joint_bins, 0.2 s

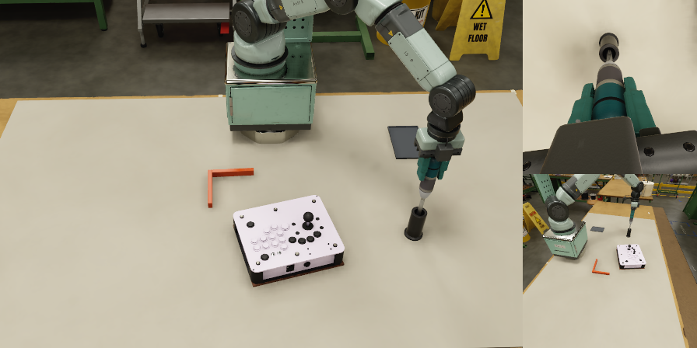R joints -39 51 2 71 -2 58 39, 458 363 222, 1 0 -100, 6 -100 0, 33. Camera 1419 -57 1168, -71 2 -70, 2 100 0

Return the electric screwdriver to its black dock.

128 136 128 130 128 119 128 0
